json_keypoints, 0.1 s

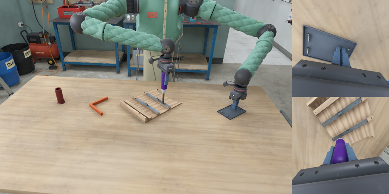R 675 75 175, 1 -2 -100, -86 -50 0, 33. L 661 507 15, -1 0 -100, -71 70 1, 4. Base. Camera 1798 81 760, -85 -9 -53, -10 99 0
{"right": {"points": [674.5, 77.3, 294.8, 698.4, 88.4, 174.8, 652.4, 61.6, 174.9]}, "left": {"points": [662.5, 507.3, 135.1, 652.7, 515.6, 15.2, 669.7, 498.9, 15.0]}, "base": [0.0, 0.0, 0.000]}

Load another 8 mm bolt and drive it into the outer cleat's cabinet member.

{"right": {"points": [674.1, 76.9, 290.4, 683.8, 79.9, 170.4, 666.5, 69.8, 170.4]}, "left": {"points": [662.5, 507.7, 134.3, 654.0, 514.7, 14.4, 668.3, 500.7, 14.2]}}
